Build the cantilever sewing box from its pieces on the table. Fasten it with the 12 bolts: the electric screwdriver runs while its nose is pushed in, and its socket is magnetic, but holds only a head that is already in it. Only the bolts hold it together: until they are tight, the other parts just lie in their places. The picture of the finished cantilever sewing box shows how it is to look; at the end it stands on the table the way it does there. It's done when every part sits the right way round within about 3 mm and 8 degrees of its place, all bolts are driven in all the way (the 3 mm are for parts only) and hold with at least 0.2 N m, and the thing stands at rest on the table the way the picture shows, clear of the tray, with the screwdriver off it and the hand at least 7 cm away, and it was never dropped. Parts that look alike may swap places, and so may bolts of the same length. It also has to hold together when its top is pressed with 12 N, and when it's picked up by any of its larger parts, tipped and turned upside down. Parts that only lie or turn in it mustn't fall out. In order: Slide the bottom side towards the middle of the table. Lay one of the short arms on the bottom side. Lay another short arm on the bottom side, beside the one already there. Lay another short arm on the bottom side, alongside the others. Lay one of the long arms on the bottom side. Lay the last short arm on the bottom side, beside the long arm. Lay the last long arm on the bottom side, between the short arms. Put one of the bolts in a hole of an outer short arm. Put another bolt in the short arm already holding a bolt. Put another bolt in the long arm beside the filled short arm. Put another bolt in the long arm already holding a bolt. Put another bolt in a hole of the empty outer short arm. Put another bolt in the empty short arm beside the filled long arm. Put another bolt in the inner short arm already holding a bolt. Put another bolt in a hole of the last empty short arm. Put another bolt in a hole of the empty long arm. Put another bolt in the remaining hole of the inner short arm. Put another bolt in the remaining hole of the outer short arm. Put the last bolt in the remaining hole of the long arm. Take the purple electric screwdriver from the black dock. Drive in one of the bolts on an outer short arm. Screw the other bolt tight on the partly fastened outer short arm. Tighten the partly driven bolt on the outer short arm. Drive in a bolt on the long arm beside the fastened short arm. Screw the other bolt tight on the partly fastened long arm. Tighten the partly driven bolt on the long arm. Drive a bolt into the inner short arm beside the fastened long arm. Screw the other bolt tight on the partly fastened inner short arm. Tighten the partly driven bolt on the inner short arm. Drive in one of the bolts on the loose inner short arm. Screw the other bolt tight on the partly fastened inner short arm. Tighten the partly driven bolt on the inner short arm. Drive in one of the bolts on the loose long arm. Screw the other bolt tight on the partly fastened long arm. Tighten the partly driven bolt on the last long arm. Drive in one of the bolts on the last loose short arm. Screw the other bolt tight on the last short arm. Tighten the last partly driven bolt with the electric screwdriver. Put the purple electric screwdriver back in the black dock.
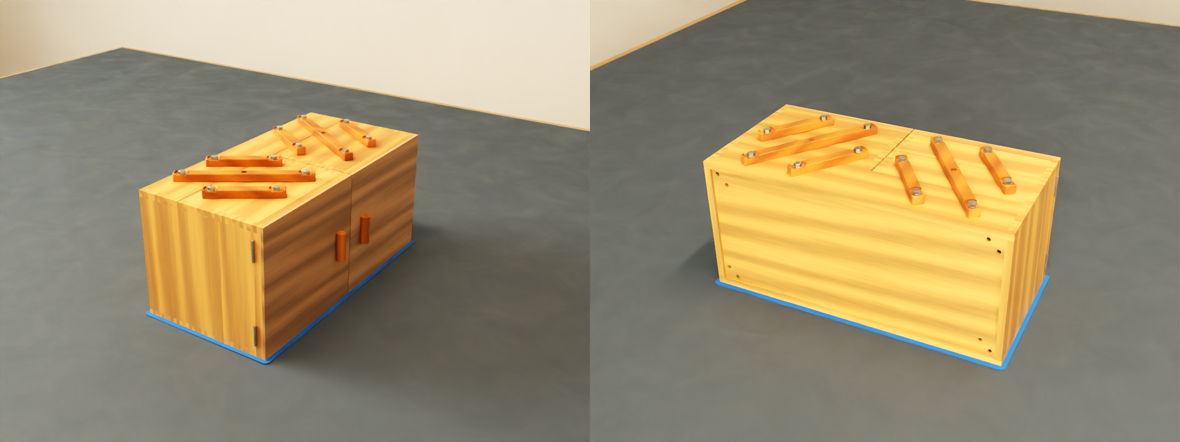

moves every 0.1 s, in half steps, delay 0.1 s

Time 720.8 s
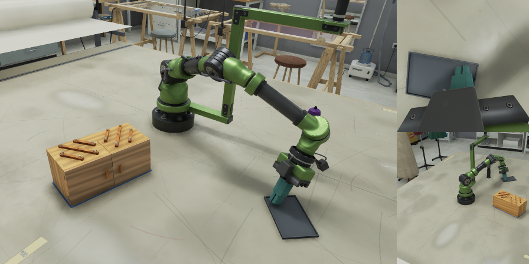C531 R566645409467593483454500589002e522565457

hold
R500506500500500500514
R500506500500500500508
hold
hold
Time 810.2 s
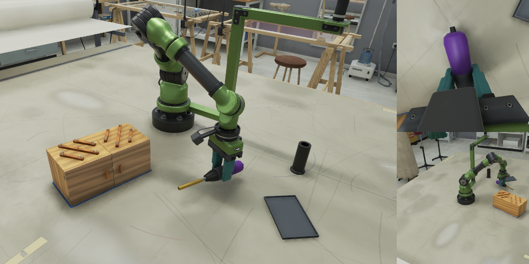C531 R527638426500600500556500417037e472541464

R428506464500488500500
R436512469500490500500
R461522480500494500500
R485528489
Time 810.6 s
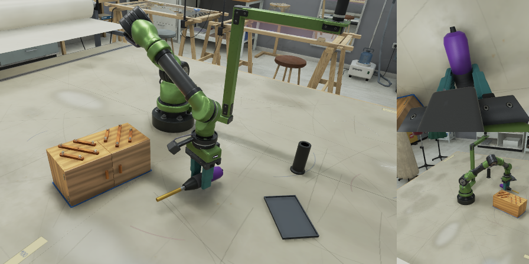C531 R512640419501600500562500422037e464543465

R498518496
hold
hold
hold
hold
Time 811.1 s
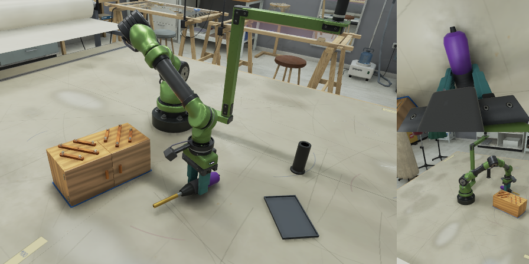C531 R512644418501600500562500422037e463545463

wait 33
R502500500
R502504502
R502504502
R500502500
R500500500
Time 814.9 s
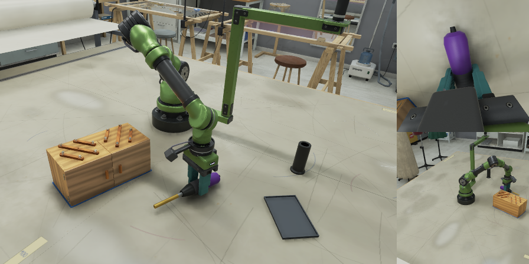C531 R512645418501600500563500422037e464546463

R500500498
R500502498500500500515
R500502498
hold
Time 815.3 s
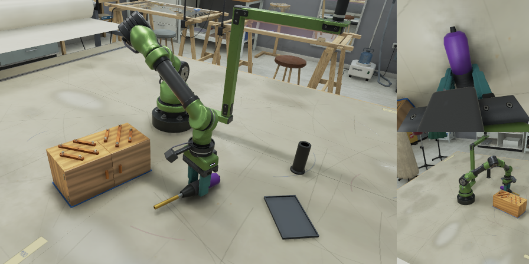C531 R512645418501600500563500422037e464546463

hold
hold
hold
hold
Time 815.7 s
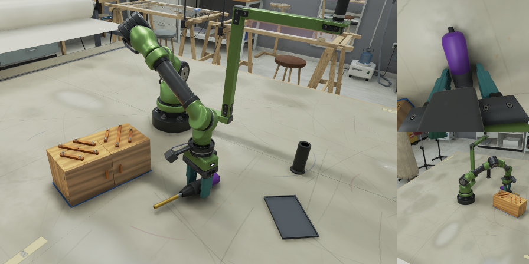C531 R512645418501600500563500422052e464546462

hold
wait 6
Re496504498
R504496502494500508500
R508490506487500517505
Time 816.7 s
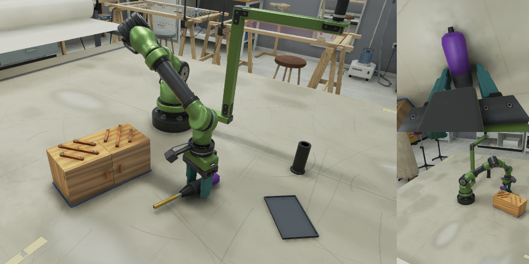C531 R512645418500600500562500422052e463546462

R514486509475498529500
R519486515468500540503
R521486517462500546500e605470511
R519484515460500550500
